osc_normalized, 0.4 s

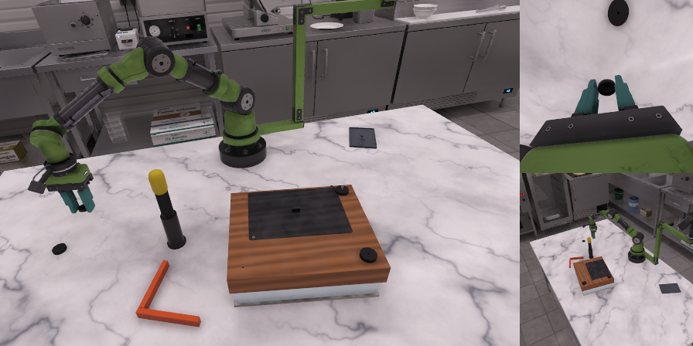R 214 -484 58, 2 -1 -100, -19 -98 1, 32. Camera 941 -127 592, -80 16 -58, 23 97 -5

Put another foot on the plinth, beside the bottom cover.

[0.106, 0.437, 0.265, -0.035, -0.403, 0.286, 0.42]
